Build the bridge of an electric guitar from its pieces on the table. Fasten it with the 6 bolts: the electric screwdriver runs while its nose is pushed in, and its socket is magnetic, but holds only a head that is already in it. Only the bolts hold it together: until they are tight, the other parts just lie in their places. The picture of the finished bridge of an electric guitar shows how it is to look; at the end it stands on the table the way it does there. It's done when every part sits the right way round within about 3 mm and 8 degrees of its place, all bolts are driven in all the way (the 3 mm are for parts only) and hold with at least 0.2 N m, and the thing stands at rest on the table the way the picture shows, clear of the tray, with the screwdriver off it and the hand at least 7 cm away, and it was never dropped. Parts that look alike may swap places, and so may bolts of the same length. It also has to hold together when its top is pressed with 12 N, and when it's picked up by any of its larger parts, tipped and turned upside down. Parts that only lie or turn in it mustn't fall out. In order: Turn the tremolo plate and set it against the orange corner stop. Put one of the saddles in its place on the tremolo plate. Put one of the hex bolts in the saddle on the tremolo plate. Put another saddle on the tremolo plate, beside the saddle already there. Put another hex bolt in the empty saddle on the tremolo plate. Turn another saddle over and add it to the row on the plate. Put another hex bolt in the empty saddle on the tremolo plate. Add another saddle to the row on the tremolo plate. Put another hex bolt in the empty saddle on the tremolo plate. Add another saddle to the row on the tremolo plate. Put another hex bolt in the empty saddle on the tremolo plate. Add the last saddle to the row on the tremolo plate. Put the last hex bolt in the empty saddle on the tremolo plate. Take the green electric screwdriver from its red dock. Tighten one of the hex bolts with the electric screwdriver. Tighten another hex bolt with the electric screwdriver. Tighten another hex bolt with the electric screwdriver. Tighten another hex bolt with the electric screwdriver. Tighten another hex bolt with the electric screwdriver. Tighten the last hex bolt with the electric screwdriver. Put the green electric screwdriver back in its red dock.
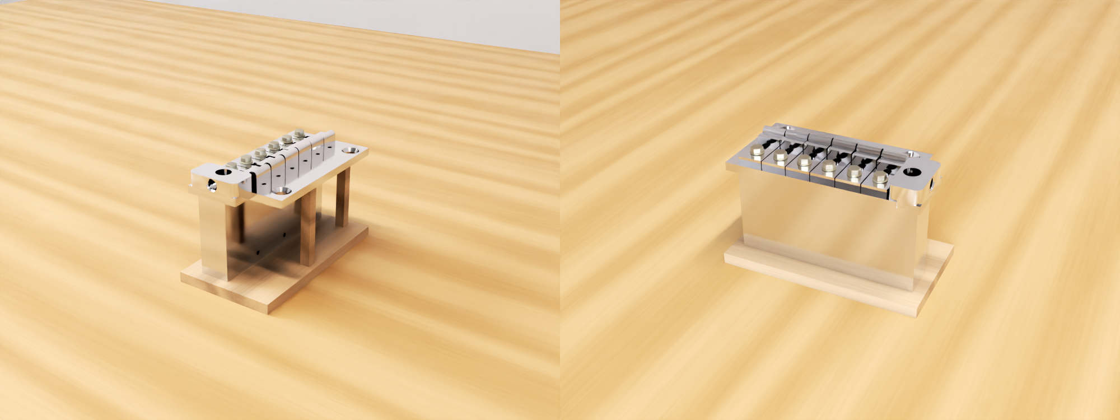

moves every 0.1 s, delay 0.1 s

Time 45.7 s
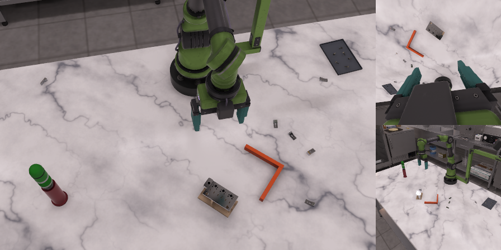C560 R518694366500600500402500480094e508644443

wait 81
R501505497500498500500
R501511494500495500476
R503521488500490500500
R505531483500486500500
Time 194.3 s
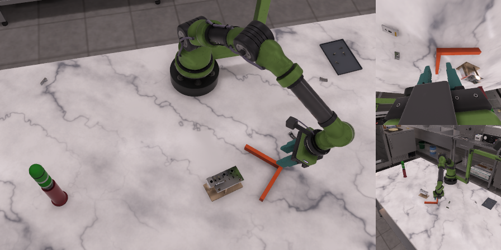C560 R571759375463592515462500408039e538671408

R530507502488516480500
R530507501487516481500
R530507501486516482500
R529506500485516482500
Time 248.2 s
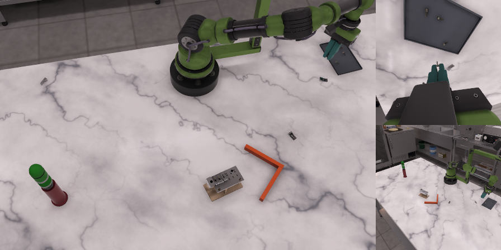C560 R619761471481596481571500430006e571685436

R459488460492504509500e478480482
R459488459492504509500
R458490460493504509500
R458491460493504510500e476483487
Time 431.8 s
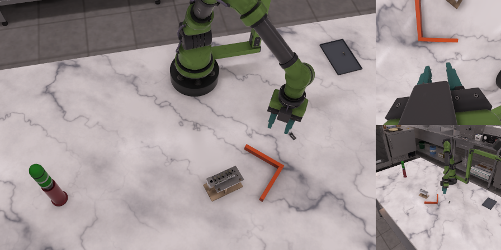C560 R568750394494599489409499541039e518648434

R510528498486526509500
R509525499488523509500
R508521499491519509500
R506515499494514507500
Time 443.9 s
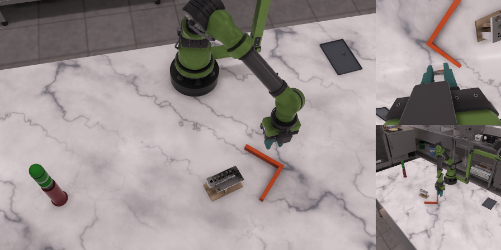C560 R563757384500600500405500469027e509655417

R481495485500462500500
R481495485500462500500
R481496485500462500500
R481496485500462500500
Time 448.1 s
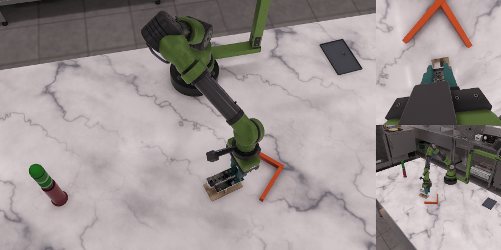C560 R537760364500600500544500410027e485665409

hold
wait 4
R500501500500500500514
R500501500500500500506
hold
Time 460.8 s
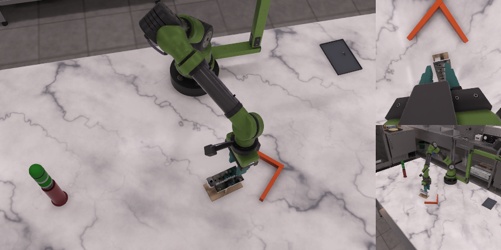C560 R536752365500600500540500408033e484662412

R537496529500513501500
R542495532500515501500e523492502
R543496534500515500500
R542498534500515500500
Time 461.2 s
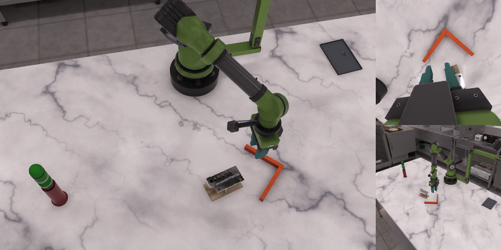C560 R552751378499600500520500402027e493658414

R542498535500515500500
R542498536500516500500
R541499537501516500500
R541500537501515500500e528502499
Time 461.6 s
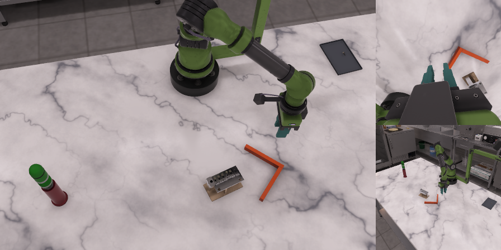C560 R570750394498600500497500400026e505656416

R540501539500515500500
R539502540500516500500
R538503540500516500500
R538503541501516500500
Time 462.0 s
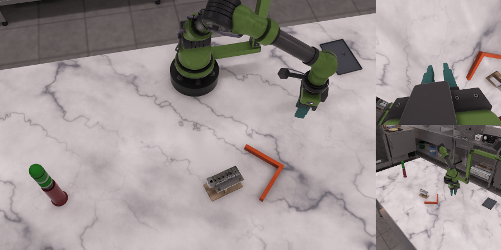C560 R587751411497600500474500403026e519656417

R538504542501515500500e534510503
R537505542500515500500
R536506543500515500500
R534506544500516500500
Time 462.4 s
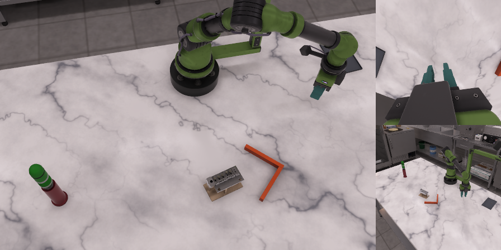C560 R603753430496600501453499412026e534660419

R533507545500516499500
R532509545501515499500
R531510545501515500500e534518516
R531509546501515500500
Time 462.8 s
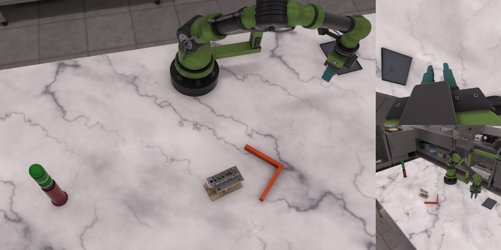C560 R617756450496600503434499425026e550666426

R531509546500515500500
R530510546500515500500
R529512546501515499500e529524526
R527512544501514499500e527530521
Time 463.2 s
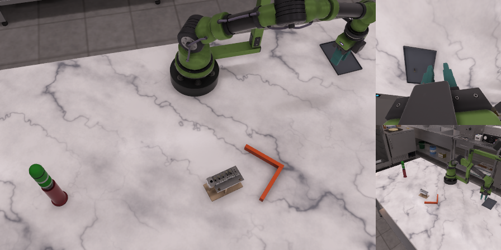C560 R630760470496600503418499442026e564674437

R524510540500513499500e524532518
R521508533500511500500e520530516
R515507522501507500500e514526509
R509505513501504499500e509521501
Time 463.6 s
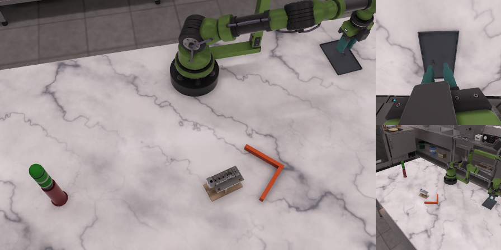C560 R640765486496600504409498458026e575688446

R505502505
hold
R500500500500500500500
hold
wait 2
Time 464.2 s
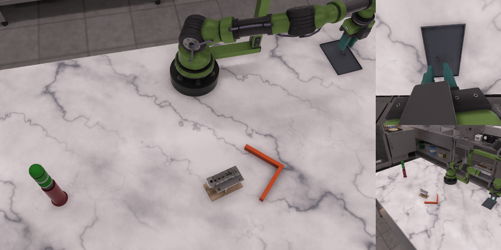C560 R641766489497600505408499460026e577693447

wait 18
R500500500500500500485
R500502500
R500505500e502507496
R499509500500499500500
R499510501e502509495
R499510501
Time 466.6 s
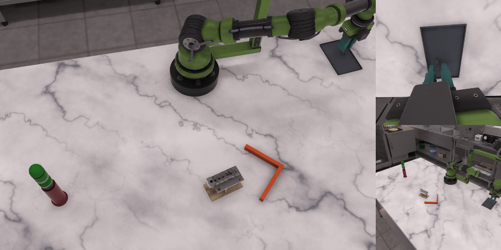C560 R641768489497600505409499459011e578695446

R499510501e502509496
R500508500
R500507500
R501505499
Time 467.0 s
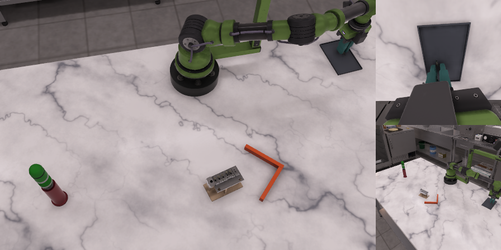C560 R641772489497600505409499459011e579699445

R500503500e501505498
R500502500500500500490
hold
hold
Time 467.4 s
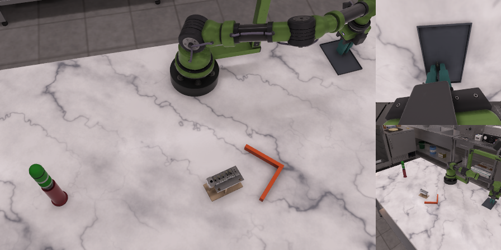C560 R641773489497600505409499459011e579700444

hold
hold
hold
hold
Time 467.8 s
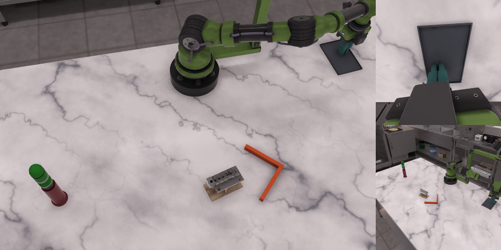C560 R641773489497600505409499459006e579700444

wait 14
R499501500
R500498500
R499493499
R498487498500499500500
R494483495501497501500
R488481489503495502500
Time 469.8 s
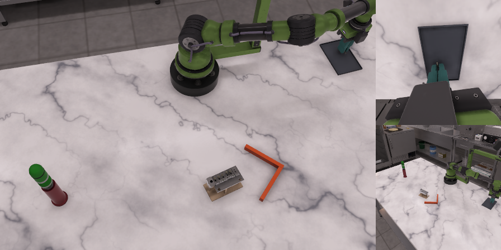C560 R640769488497600505409499458006e578698444

R480482482505492503500
R472483476507488504500
R466486470508485505500e478490459
R461488466509484506500
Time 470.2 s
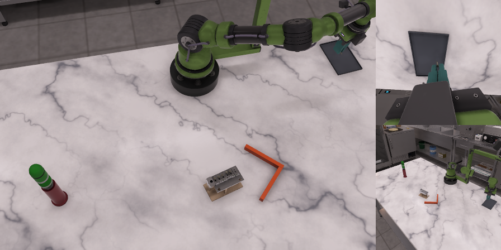C560 R631761480491599512416500445006e573692433

R459489464509484508500
R458489462508483509500e473493468
R458489461508482509500
R459490462507482509500
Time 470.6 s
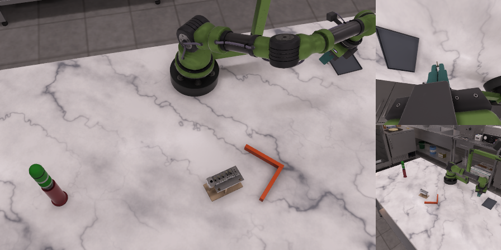C560 R613756463477595521432500426006e561688416

R459491462506483510500e477493482
R459493462506483511500
R459494461506483511500
R459494460505482511500
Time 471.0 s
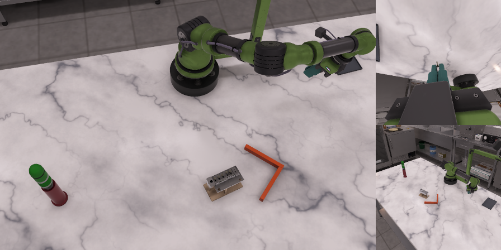C560 R596753447459588522453500412006e550685407

R458494459504482511500e481487496
R456495459503482511500
R456496458502482512500
R457497458502482512500e486486503
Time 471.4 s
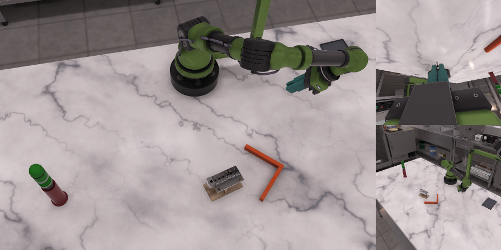C560 R578750429441580514478500403006e541679404

R459497457501483512500
R460498457500483512500
R461499457499482512500
R461500457499482512500e491490504
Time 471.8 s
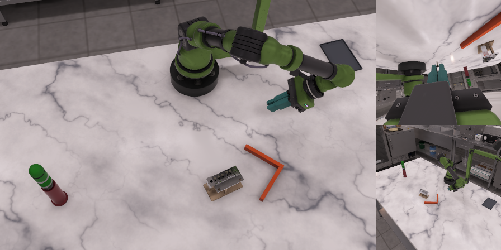C560 R560750410427568498503500400006e536672406

R461501456498482512500
R461502456497482511500
R464502459497483510500
R468501463497485509500e491497499
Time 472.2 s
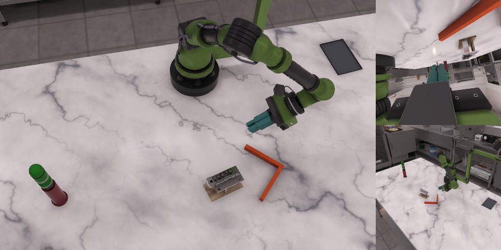C560 R543750392420555476529500404006e531668408

R475501470497488508500
R483501480498492505500
R490501488498495503500
hold
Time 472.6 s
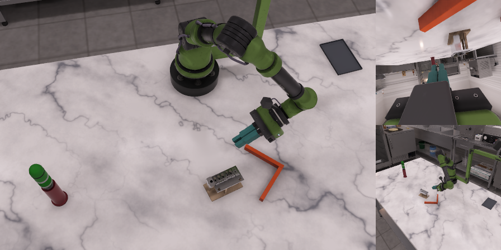C560 R534751381420546462543500410006e528667407

hold
R500500500
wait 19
R500500498
R499500492
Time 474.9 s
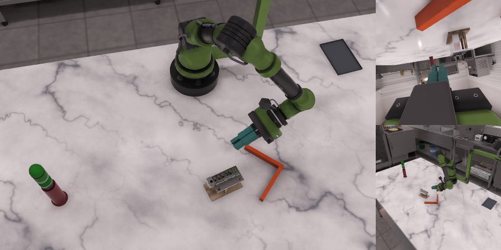C560 R533751380420545461544500410006e528667407

R498501484
R497502475
R496502470
R497503471500499500500e495508491
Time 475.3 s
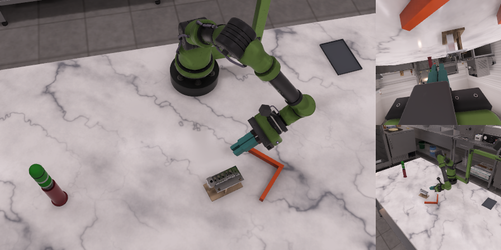C560 R533751373420545461543500410006e527668406

R498504476
R499506486
R499506495
R500505499
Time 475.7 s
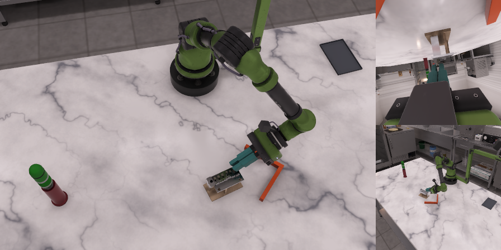C560 R532753364420546461544500410006e526671403

R500504500500500501500
R500502500499500502500
R499502500499500503500
R499502499498500504500
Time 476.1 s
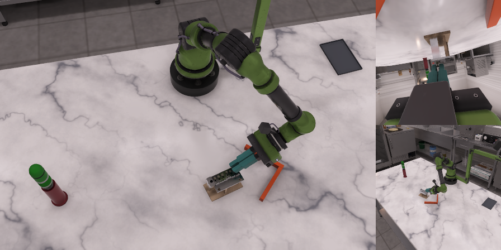C560 R532754363419544460544500410006e528672402

R499503500498500505500
R499502500497500507500
R499503501496500509500
R501502501495500511500
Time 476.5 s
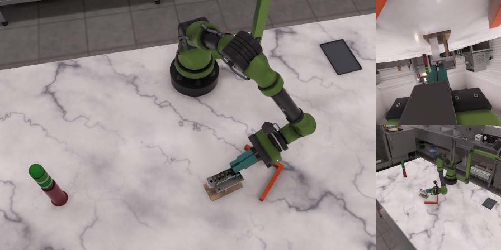C560 R532754363416535459544500410006e533674403

R502500502494500511500
R503499502495500509500
R502499501497500506500
R501500500499500503500
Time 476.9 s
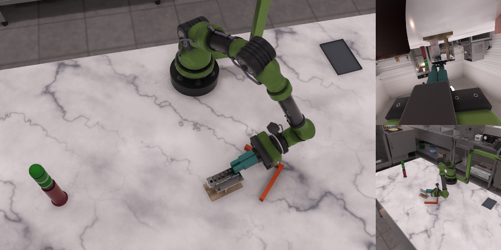C560 R532755364412519457544500410006e542680404

hold
hold
hold
hold
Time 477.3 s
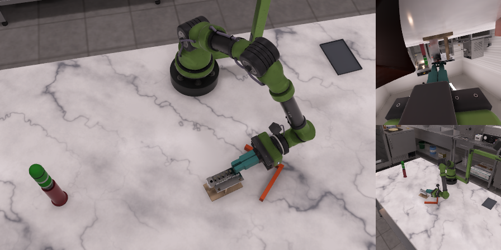C560 R532755364411516457544500410006e543681404

hold
hold
hold
hold
